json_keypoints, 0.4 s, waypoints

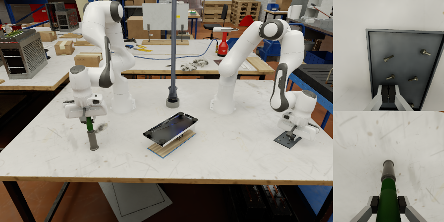R 499 -438 178, 0 0 -100, 19 -98 0, 30. L 408 692 16, 3 -3 -100, -74 -67 0, 2. Camera 1457 -22 805, -86 -1 -51, -2 100 0
{"right": {"points": [498.6, -438.9, 297.7, 493.8, -413.6, 177.8, 503.4, -463.2, 177.6]}, "left": {"points": [404.3, 696.1, 136.3, 400.1, 684.9, 16.4, 416.3, 699.6, 16.5]}}

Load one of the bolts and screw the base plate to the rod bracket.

{"right": {"points": [498.4, -438.0, 324.0, 494.5, -418.2, 204.0, 502.1, -458.0, 204.0]}, "left": {"points": [404.9, 689.8, 157.9, 401.2, 677.5, 38.2, 415.7, 691.3, 38.0]}}
